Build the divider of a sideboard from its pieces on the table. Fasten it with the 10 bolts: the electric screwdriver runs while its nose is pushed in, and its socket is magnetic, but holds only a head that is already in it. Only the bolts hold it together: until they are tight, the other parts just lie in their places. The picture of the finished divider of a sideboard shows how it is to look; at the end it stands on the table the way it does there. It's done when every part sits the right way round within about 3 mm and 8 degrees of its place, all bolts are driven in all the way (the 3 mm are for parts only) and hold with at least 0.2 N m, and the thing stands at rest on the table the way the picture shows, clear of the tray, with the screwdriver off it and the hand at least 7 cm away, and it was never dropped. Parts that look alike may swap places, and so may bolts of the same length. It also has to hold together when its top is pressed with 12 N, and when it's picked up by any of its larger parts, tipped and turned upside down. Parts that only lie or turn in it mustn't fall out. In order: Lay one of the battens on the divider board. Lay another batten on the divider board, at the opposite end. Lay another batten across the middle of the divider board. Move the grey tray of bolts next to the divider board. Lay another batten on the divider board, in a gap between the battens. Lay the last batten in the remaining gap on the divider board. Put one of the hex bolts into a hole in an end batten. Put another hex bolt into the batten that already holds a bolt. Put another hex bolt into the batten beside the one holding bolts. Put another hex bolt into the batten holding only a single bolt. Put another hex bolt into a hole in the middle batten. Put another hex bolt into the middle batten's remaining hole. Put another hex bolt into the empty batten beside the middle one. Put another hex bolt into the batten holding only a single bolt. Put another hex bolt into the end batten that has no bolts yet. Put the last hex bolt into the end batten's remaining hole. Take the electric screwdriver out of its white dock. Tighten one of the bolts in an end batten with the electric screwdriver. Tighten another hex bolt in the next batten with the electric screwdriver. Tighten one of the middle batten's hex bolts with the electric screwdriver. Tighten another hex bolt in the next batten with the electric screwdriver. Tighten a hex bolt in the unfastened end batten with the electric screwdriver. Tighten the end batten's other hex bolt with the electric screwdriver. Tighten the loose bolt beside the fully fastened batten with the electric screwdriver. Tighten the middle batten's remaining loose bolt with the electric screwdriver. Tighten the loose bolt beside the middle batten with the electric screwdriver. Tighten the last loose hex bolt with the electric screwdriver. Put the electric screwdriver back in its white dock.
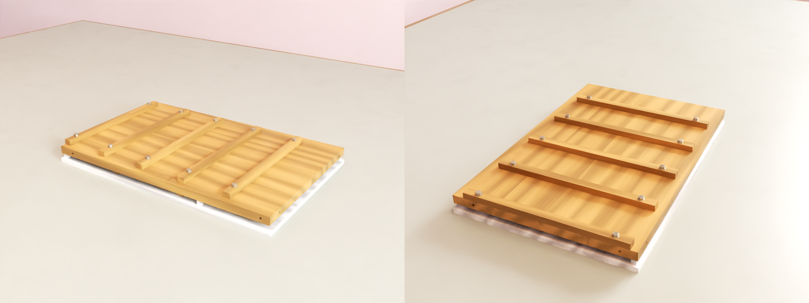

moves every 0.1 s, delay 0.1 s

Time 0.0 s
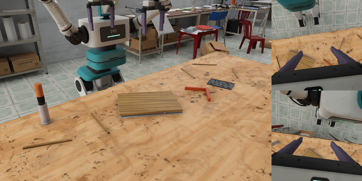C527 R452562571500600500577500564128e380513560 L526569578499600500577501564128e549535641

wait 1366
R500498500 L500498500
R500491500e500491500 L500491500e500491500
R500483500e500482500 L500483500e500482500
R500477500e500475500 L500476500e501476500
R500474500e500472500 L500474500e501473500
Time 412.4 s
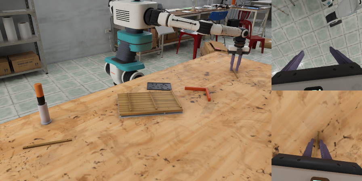C527 R677645614501600501598500481028e607564591 L517633779500600500409501458116e446547793

hold
R500500501500500500472
hold
hold
hold
hold
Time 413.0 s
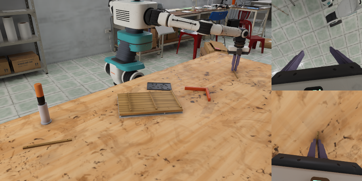C527 R677645614501600501598500481009e607564592 L517633780500600500409501458116e446547793

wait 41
R500497500
R500494500
R500488501
R499483503
R496480509500498500500
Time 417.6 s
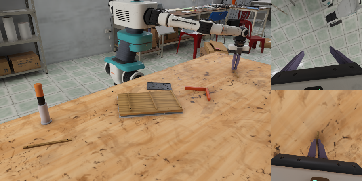C527 R677642615501600501598499481008e607563591 L517633779500600500409501458116e446547793

R493480516500497500500e499489496
R490483525500496500500
R487487534500495501500
R484491539500494501500
R483494543500494500500
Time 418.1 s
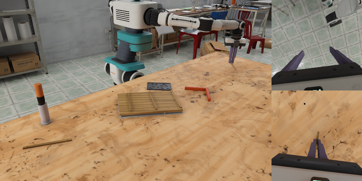C527 R673633626501600501599499487008e607559590 L517633779500600500409501458116e446547793

R482495543500494500500
R483494542500494501500
R486493537500494501500
R489494531500495500500
R491496522501497500500
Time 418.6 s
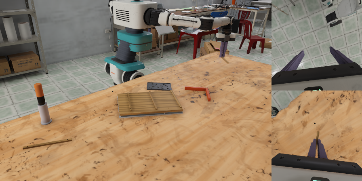C527 R664629648501600500600499498008e609559596 L517633780500600500409500458116e446547793

R494498515
R497499508
R499500503500499500500
R500500500
hold
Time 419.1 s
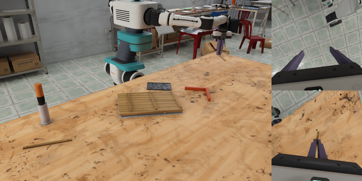C527 R661628655501600501600499502008e610559599 L517633779500600500409500458116e446547793

hold
hold
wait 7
B495500500
B485500500
B473500500
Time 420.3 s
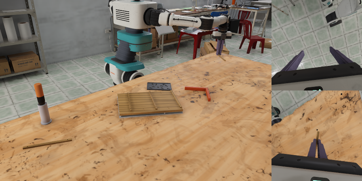C527 R660629654500600501600500502008e610559599 L516634779500600500409500458116e445547793

B462500500
B453500500
B445500500
B439500500
B436500500
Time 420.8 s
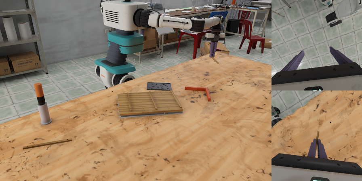C527 R641628639501600501600499502008e593559586 L497633764500600500409500458116e428547780

B435500500
B437500500
B441500500
B448500500
B456500500
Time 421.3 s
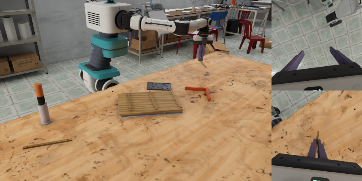C527 R614628618501600501600499502008e565559564 L470633742500600501409501458116e401547758

B465500500
B476500500
B488500500
R501501500 B497500497
R500501496500501501500 L504501500500501500500 B501500490
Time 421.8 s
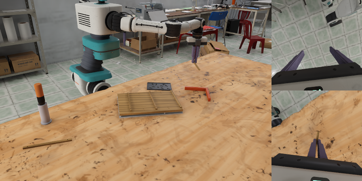C527 R603628609501600501600499502008e552559554 L459633734501600501409501458116e388547748

R499500488500502500500 L509500498500502500500 B501500481
R498500480500503500500 L513499496500503500500 B500500471
R498500476500504500500 L515500494500504500500 B499500462
R497500475500505500500 L516500494500504500500 B499500453
R495500477500504500500 L516500493500504500500 B499500446
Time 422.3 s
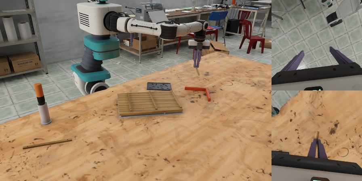C527 R600628583501600500599499486008e544559538 L477633728501600500404501473116e405547752

R494500479500504501500 L514500493500504500500 B500500439
R494500481500503501500 L512500493500503500500 B500500433
R494500483500503500500 L511500494500503500500 B500500428
R493500486500503500500 L509499493500503500500 B500500424
R493500489 L506499494500502499500 B500500422
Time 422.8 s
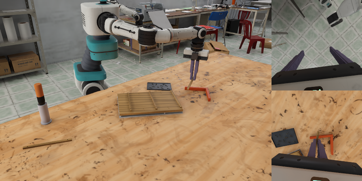C527 R581628533501600500590499456008e515558507 L509633709500600500400500504116e446546752

R495500492500501500500 L505500496500501499500 B500500420
R496500495500501500500 L503500497500501500500 B500500420
L502500498 B500500421
L500500500 B500500423
R502500502 L499500502 B500500426
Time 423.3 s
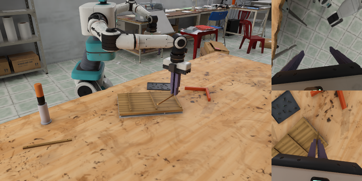C527 R546628489501600500571499430008e475558485 L534633679500600500407500536116e489546739

R505500504500499500500 L498500504500499499500 B500500430
R508499506499498500500 L497500506500498499500 B500500436
R510499507499498500500 L496500508500498500500 B500500442
R513500509500498500500 L496500511500497500500 B500500450
R516500509500497500500 L496500513500497500500 B500500458
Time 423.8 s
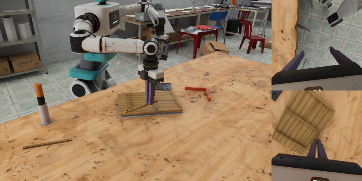C527 R517628468501600499555499417008e443558479 L545633657501600500416500554116e516546723

R518500510500496501500 L496500514500497500500 B500500467
R520500510500496500500 L496500515500496500500 B500500476
R521500511500496500500e519498503 L495500516500496500500 B500500485
R522499511500496500500 L495500517500496500500
R521499511499496500500 L496501516500496500500
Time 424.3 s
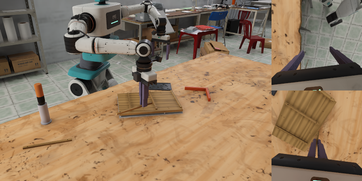C527 R510628464501600500551500414008e436559480 L546633651501600500419501558116e522547719

R517500509499497500500 L496501512500497500500
R510500505 L497500507
L499500503500499500500
hold
R501500501 L500500501
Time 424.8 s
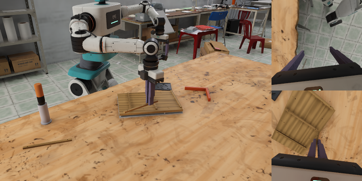C527 R517628468501600499555499416008e443559481 L545633657501600500416501554116e518548724

hold
R500500501500499500500
hold
R500500500500500500500
hold
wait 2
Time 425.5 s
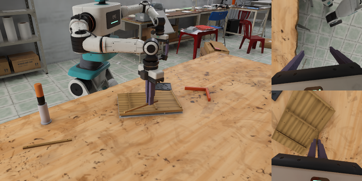C527 R517628469501600499555499417008e443559481 L545633657501600500416501554116e518548725

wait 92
R501500502500499500500
R502499505500496500500
R506498511500491500500
R510497518500485500500
R513497527500479500500
R516497533500474500500
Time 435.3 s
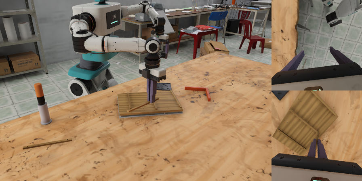C527 R520627473501600499566499425008e445559482 L545633657501600500416501554116e518548724

R519498538500470501500
R520501540501469501500
R520504540501469500500
R520507540500469500500
R518510537500472500500
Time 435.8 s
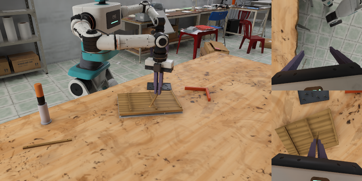C527 R529627492500600500594500465008e455560486 L545633657501600500416501554116e518548724

R515512531501477500500
R510514523501483499500
R507515515500488499500
R504514509500493500500
R502512504
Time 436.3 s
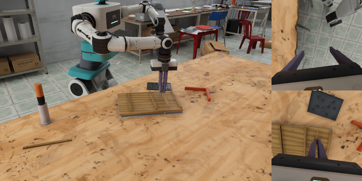C527 R537634509500600500599499510008e464563491 L545633657501600500416501554116e518548724

R501509502
R500505500
R500502500
R500501500
hold
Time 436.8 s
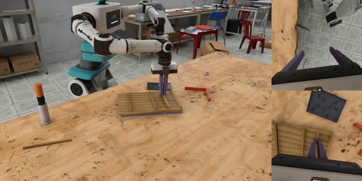C527 R537638510500600500599500512008e465565491 L545633657501600500416501554116e518548724

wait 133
R500501500
R500502500
R500502500
R500502500500499499500
R500502500
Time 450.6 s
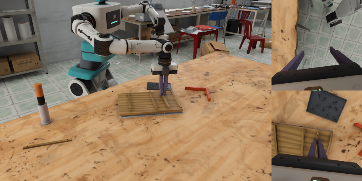C527 R537639510500600500599500512008e465565492 L545633657501600500416501554116e518548724

hold
R500501500
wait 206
R500500500500500500516
hold
hold
hold
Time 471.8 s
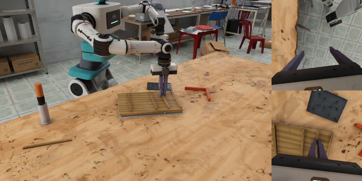C527 R537639510501600501599499513008e464565491 L545633657501600500416501554116e518548724

hold
hold
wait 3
R500497500
R500493500
R499488500
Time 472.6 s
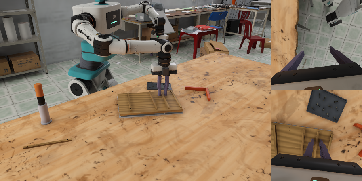C527 R537639510501600501599499513024e464565491 L545633657501600500416501554116e518548724

R497484499500501500500
R492482494500503500500
R486481489500505501500
R478485483500508501500
R473490478500510500505
